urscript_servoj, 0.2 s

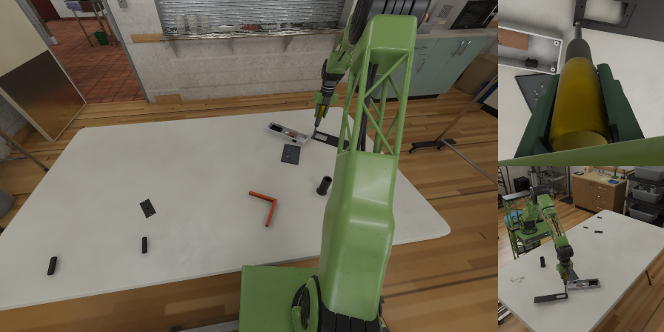R joints 10 45 85 -2 55 -5, 924 -161 160, -9 0 -100, -7 -100 1, 34. Torso joints 587. Base. Head 2 48. Camera 18 197 747, 67 2 -74, 3 -100 0
servoj([0.1780, 0.7853, 1.4882, -0.0318, 0.9676, -0.0901])
rq_move(172)
set_torso([0.587])
set_base([0.000, 0.000, 0.0000])
set_head([0.0336, 0.8358])

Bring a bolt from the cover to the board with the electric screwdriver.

servoj([0.1814, 0.7861, 1.4923, -0.0132, 0.9597, 0.0522])
rq_move(195)
